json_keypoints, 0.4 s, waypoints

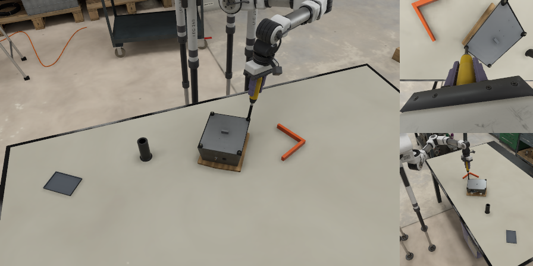R 706 -94 228, 1 -12 -99, 34 -93 12, 30. Base. Camera 1526 -526 954, -67 18 -72, 30 95 -4
{"arm": {"points": [704.8, -79.8, 346.8, 697.8, -70.7, 224.8, 715.0, -117.5, 230.6]}, "base": [0.0, 0.0, 0.000]}

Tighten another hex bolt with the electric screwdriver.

{"arm": {"points": [705.6, -84.3, 348.1, 700.2, -77.5, 226.7, 714.0, -115.1, 230.7]}, "base": [0.0, -0.1, 0.000]}
